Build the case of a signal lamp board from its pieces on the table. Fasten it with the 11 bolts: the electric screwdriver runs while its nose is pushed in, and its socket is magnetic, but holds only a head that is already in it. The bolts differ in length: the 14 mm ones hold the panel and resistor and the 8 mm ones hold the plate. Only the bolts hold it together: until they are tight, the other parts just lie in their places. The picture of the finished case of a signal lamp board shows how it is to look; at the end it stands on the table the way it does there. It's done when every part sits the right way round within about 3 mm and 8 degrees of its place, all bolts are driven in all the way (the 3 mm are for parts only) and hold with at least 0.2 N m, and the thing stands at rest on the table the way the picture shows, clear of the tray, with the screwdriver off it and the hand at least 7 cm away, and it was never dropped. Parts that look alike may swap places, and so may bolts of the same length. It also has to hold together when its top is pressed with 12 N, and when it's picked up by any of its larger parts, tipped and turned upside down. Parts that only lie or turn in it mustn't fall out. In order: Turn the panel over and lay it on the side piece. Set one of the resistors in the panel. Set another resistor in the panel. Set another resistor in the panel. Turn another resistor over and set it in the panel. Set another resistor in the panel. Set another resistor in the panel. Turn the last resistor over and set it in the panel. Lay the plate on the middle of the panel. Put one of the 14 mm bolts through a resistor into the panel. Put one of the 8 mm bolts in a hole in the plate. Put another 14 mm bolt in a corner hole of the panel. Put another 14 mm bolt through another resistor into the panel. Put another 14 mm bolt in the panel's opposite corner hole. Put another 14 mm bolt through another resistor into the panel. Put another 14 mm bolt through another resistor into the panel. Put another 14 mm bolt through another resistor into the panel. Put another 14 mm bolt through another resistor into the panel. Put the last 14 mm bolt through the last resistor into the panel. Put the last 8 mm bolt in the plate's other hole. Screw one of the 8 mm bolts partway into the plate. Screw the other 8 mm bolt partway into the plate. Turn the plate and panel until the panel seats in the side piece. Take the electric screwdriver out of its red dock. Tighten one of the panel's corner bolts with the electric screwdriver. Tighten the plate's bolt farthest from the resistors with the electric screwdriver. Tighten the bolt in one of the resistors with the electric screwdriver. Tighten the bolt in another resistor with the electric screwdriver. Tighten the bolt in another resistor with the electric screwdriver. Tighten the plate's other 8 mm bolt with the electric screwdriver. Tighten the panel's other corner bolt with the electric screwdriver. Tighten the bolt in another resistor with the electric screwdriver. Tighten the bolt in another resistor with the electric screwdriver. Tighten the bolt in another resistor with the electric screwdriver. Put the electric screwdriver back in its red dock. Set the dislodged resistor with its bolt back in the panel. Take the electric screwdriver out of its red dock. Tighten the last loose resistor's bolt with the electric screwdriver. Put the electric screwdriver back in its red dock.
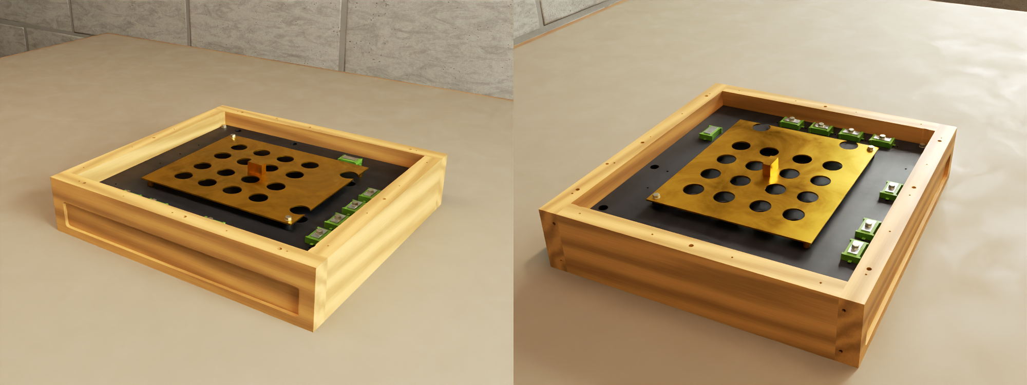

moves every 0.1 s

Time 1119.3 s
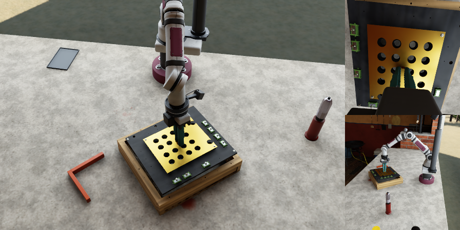C548 R501719415506600497448506585007

hold
hold
hold
hold
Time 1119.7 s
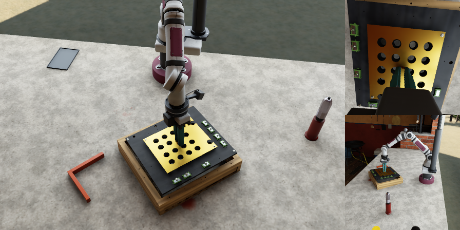C548 R501719415506600497448506585007

hold
hold
hold
hold
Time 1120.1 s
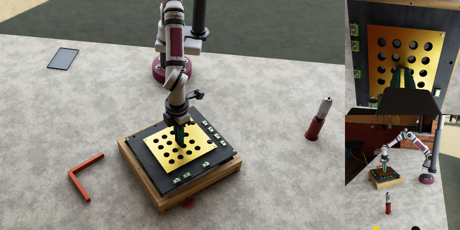C548 R501719415506600497448506585007

hold
hold
hold
hold
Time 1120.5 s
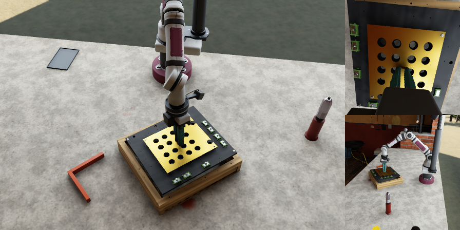C548 R501719415506600497448506585007

hold
hold
hold
hold
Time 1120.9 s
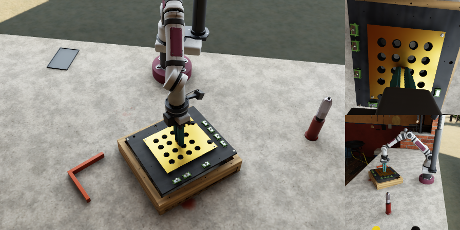C548 R501719415506600497448506585007

hold
hold
hold
hold
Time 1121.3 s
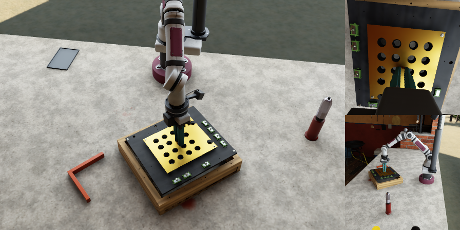C548 R501719415506600497448506585007

hold
hold
hold
hold
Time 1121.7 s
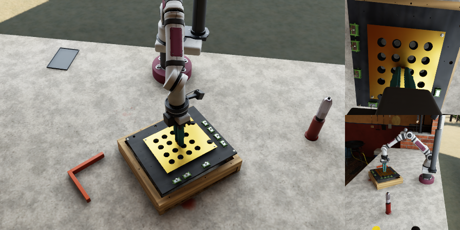C548 R501719415506600497448506585007

hold
hold
hold
R501500500
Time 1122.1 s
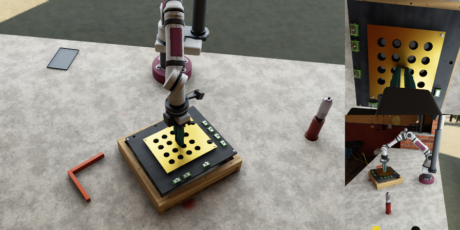C548 R501719415506600497448506585007

R501502500
R500503501
R499504501
R499504501
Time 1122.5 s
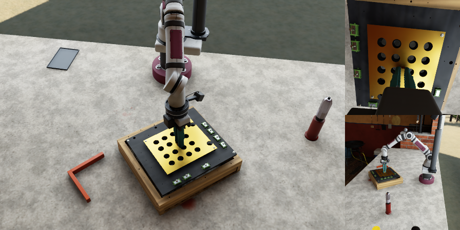C548 R501721415506600497448506585007

R500503501
R500503501
R500503501500499500500
R499502501
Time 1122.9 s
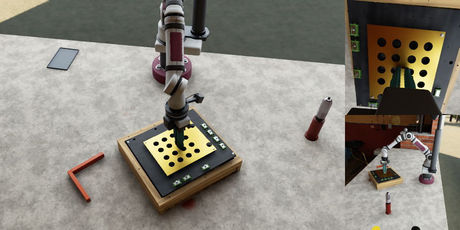C548 R500724415506600497447506585007

R499501500
R498499500
R497498500
R497498501
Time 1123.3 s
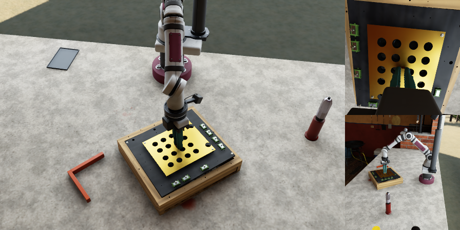C548 R499724415506600497447506585007

hold
R499498500
R498498500
R497498500
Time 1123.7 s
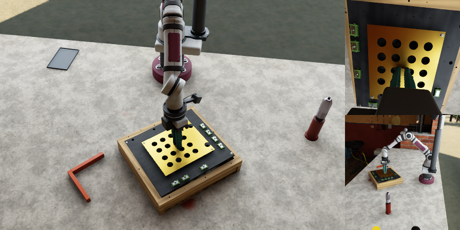C548 R499724416507600497447506585007

R497499501
R497500500
R499501500500500501500
R499501500500500502500
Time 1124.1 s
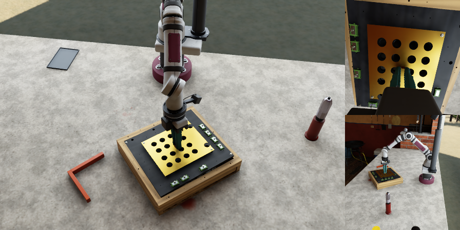C548 R499724416506600497447505585007

R499501500
R499501500500500501500
R499501500
R499501500500500501500
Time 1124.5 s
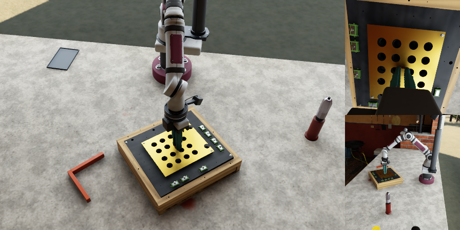C548 R499725416504600497447504585007

hold
R498500500500500501500
R498501500500500501500
R499502500500500502500
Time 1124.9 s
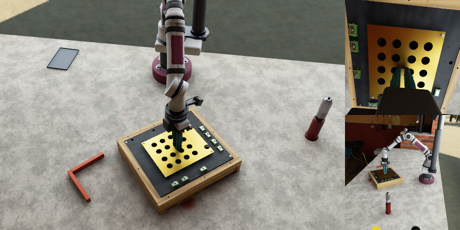C548 R499726416502600498447503585007

hold
hold
R499499500500500500500
hold
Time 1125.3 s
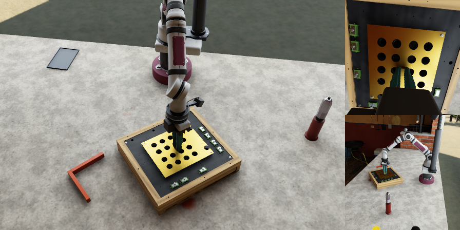C548 R499727416501600498447502585007

hold
hold
hold
hold
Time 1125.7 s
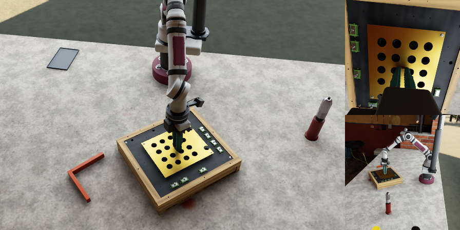C548 R499727416500600498447502585007

hold
hold
hold
hold
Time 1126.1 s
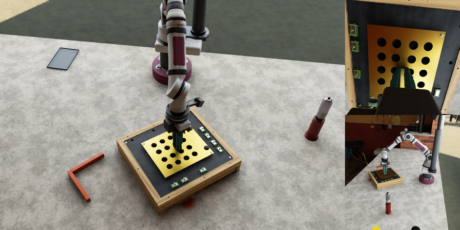C548 R499727416500600498447502585007

hold
hold
hold
R500500500
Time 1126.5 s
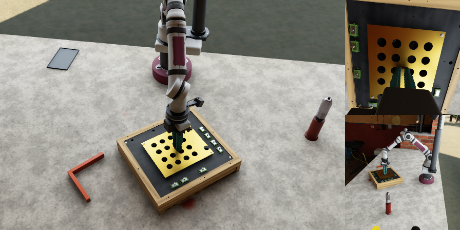C548 R499727416501600498447502585007

R500501500
R500502500
R500502500
R500502500
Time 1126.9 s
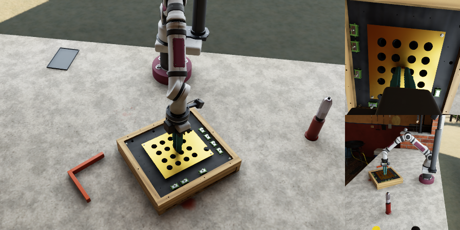C548 R499729416500600498447502585007

R500501500
R499502500
R499502499
R500502499
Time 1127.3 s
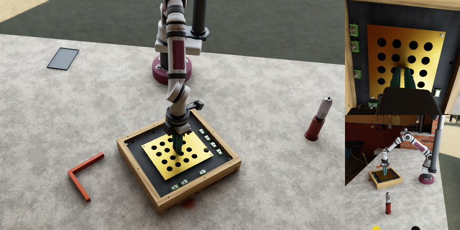C548 R499730416501600498447502585007

R500502500
R500502500
R500503500
R500504500
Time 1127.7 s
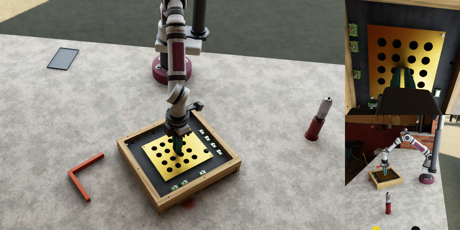C548 R499731416501600499447502585007

R500504500
R500499500500500500500
hold
hold
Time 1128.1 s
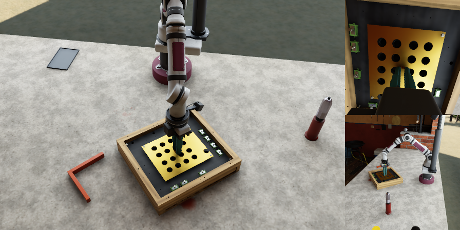C548 R499731416501600499447502585007

hold
hold
hold
R500499500499500500500
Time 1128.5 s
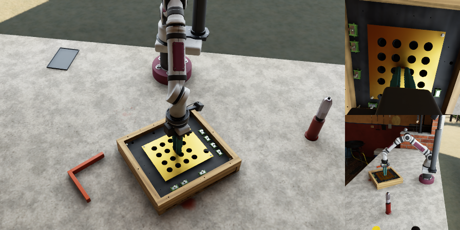C548 R499731416501600499447502585007

R500499500499500500514
R500500500499500500512
hold
hold
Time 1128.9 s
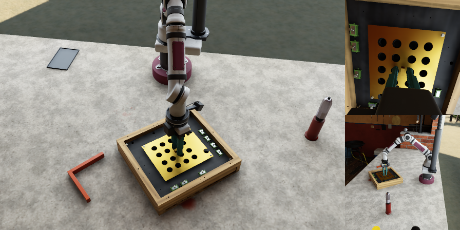C548 R499731416501600498447503585019

hold
R500497500
R499492500
R499484500
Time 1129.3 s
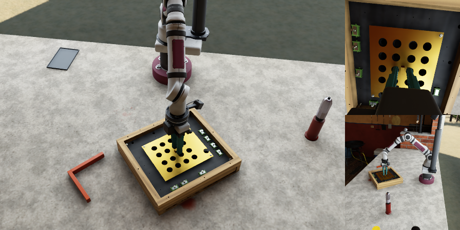C548 R499730416501600497447503585019

R500478500
R501479500
R500483500
R500489500
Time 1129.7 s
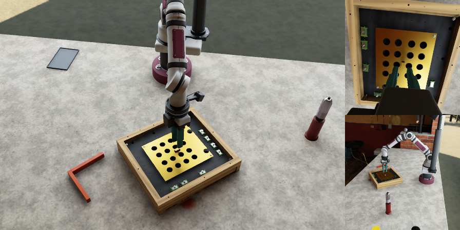C548 R499720416501600497447503585019

hold
hold
hold
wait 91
R500495501
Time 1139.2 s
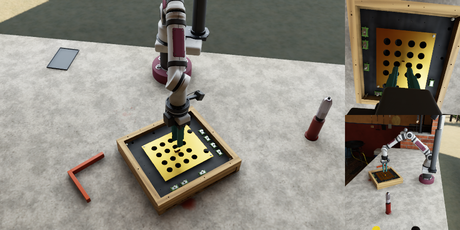C548 R499720416501600497447503585019

R500489501
R500479500
R501470500
R501465500
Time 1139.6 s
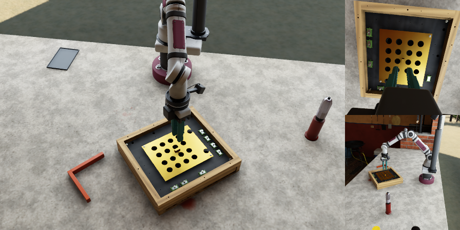C548 R499712416501600497447503585019

R501463499
R504464499501498501500
R508467499501497501505
R513472499500495501500
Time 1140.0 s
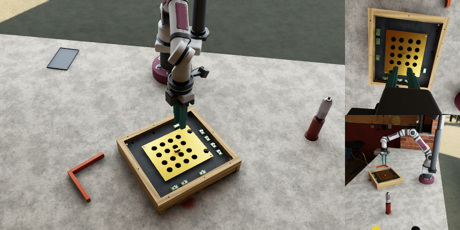C548 R501696415500600498445502583019

R518476499500492501504
R525481499500489501500
R531486499500487501500
R538492500499484501500
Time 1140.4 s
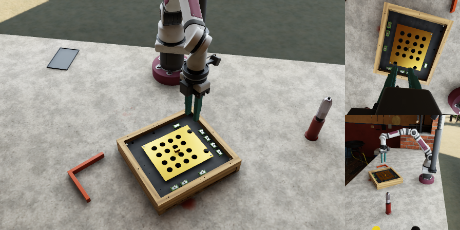C548 R511688415499600497433501574023

R543497501499482501505
R546499502499481501500
R549500502499481501508
R551500503498480500500
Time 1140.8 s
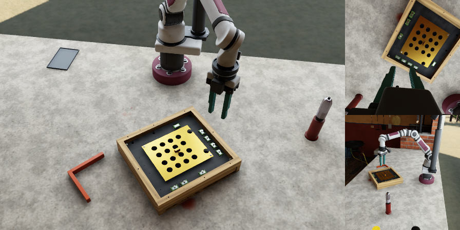C548 R528687416498600495417501556031

R552500503497480500503
R552500505497481500500
R552500506497481500503
R553501508497480500500
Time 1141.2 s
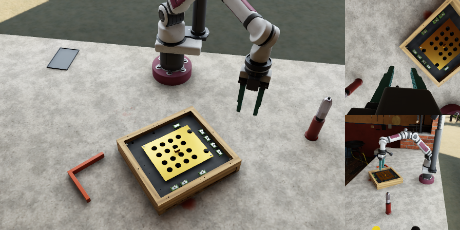C548 R553687419498600490404501526037

R552501509496480500503
R551501510496481500500
R551500511496482499503
R552499513496482499500
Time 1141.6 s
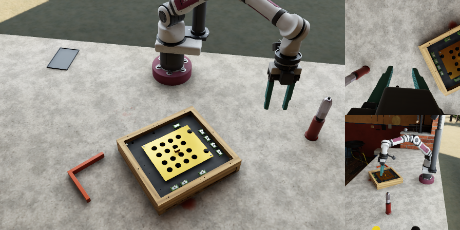C548 R574687424501599485400500498043

R554499515495481499503
R554500516495482498500
R553500517495482497503
R553500518494482497500
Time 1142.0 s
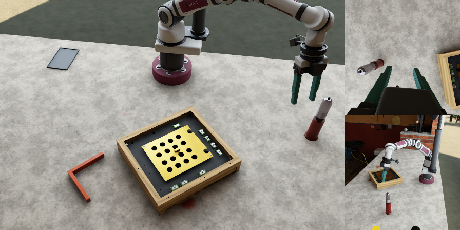C548 R597687431507598479404501472049

R552500519494483497500
R550502520494484497500
R546504520494486497500
R533509512496490497500
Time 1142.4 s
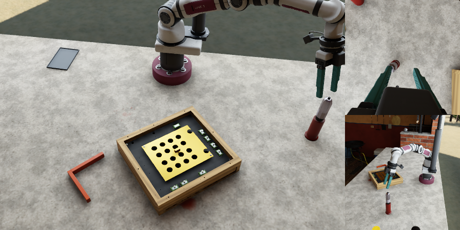C548 R617688440515595473413500450049

R519515503498495498505
R510516498
R506513498
R503507499500500499500
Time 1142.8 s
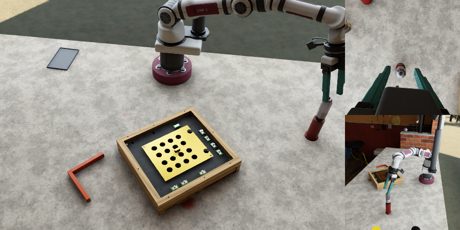C548 R623694441517594472415500447054

R501503499
hold
hold
R500500500500500500503
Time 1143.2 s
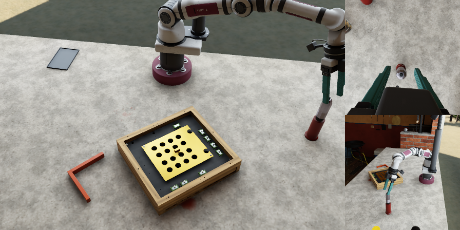C548 R623694441518594472415500447054

hold
hold
R500500500500500500494
hold
hold
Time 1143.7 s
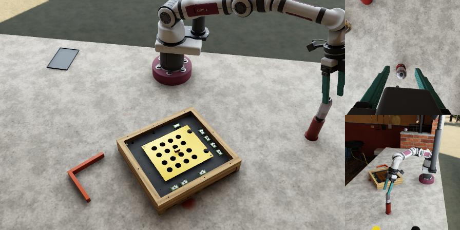C548 R623694441518594472415500447057

hold
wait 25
R500503500
R500507500500499500500
R500511501
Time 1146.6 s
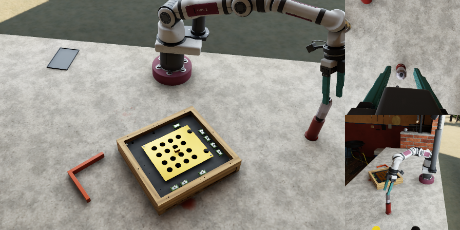C548 R623696441518594472416500446051

R500515501501499499500
R501519501
R500522500
R500523500500499500500
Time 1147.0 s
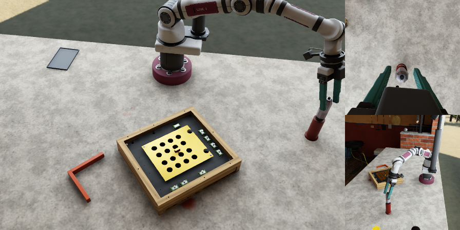C548 R623704441519594473416501446051

R500524500
R500522501
R499519501
R500514500
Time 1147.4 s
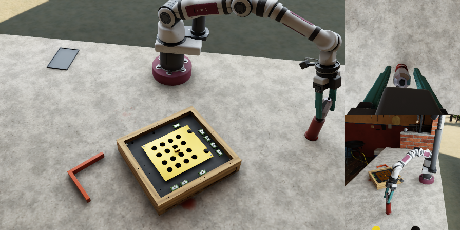C548 R623713441519594473416501445051

R500509500
R500504501
hold
hold
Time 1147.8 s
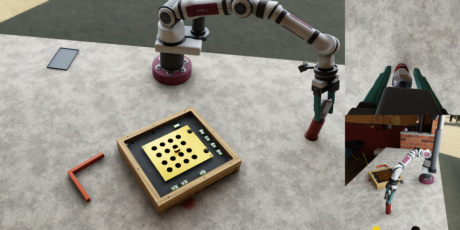C548 R623715441519594473416501445051

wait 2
R500500500500500500460
R500500500500500500460
R500500500500500500460
R500500500500500500464
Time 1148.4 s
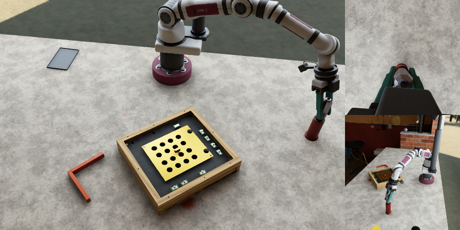C548 R623715442519594473416501445029

hold
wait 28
R500498500
R500493500
R500485500
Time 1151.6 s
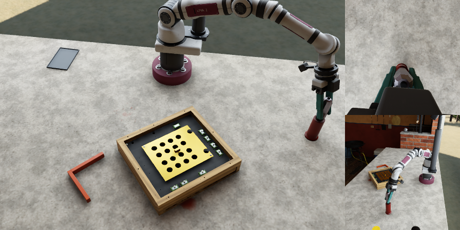C548 R623714442519594473416501445029

R500476500
R500470500
R500464500
R499459499
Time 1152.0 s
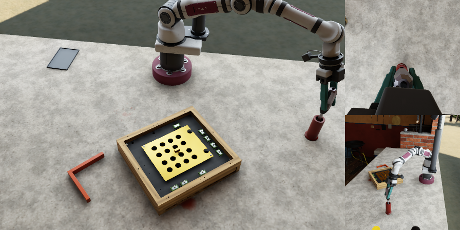C548 R623705442519594473417501445029

R497459497
R489466490
R473483476
R460496465
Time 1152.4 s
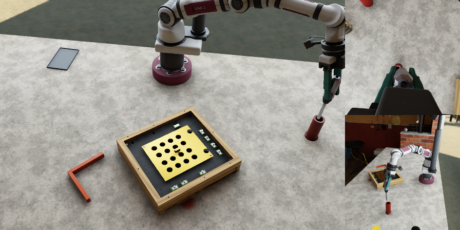C548 R617689436520594473417502445029

R454501464
R453501466
R452500470500499501500
R451500473
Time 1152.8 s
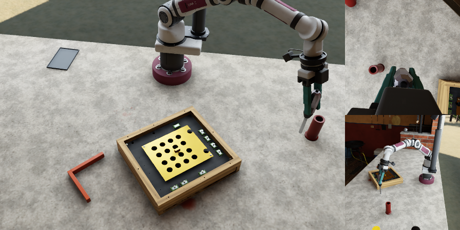C548 R600690423520594473417502444029

R450500474
R448500475
R447500477
R447501480500500501500
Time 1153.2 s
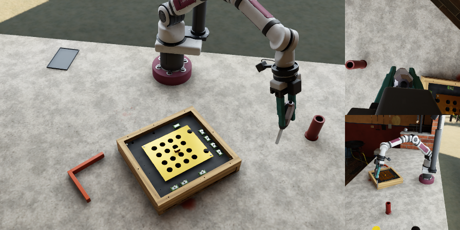C548 R576690410521594473417502444029

R448501483
R448501485500499501500
R448501488
R448502490
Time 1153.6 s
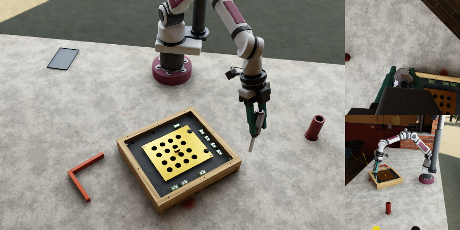C548 R554691404521594474418502443029

R447502492
R447502494
R448501496
R448501498500499501500
